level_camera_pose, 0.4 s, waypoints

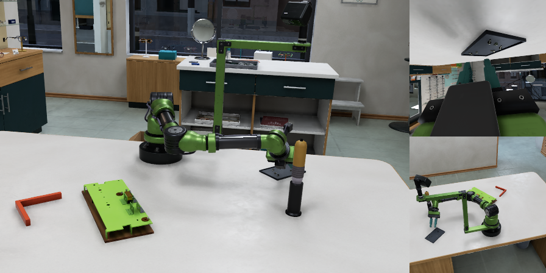R 311 555 1446, 35 60 72, -92 9 37, 27. Camera 612, 1 31 95, 100 -4 0
R578639611535560572408509537027

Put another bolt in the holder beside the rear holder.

R586641625537550578410501543027
